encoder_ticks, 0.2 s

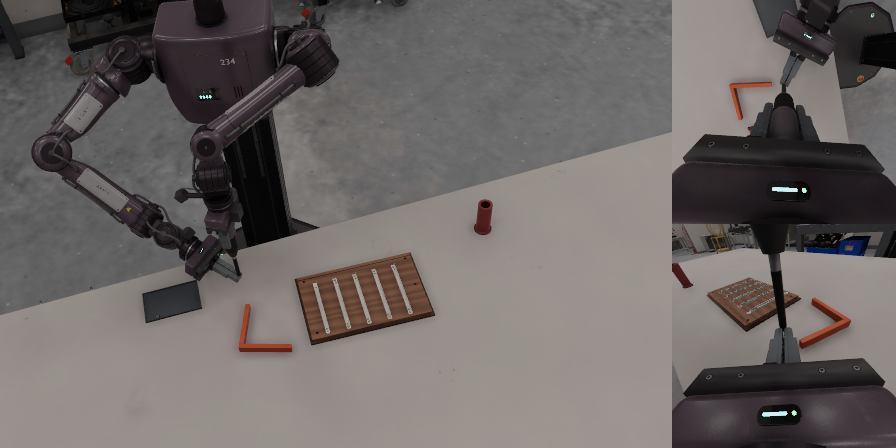R joints 61 45 -120 99 28 3 -119, 475 0 839, 48 83 -28, 86 -51 -1, 1. L joints 121 8 -123 94 -59 29 73, 480 9 997, 0 -2 -100, -98 21 0, 31. Torso joints 741. Base. Camera 1642 324 2324, -66 -3 -75, 3 100 -7
2741,2557,686,3171,2371,2082,693,1,3428,2141,654,3120,1374,2377,2883,31,741,0,0,2048

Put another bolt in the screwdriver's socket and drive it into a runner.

2741,2557,686,3171,2371,2082,693,0,3429,2140,654,3120,1372,2378,2884,0,741,0,0,2048
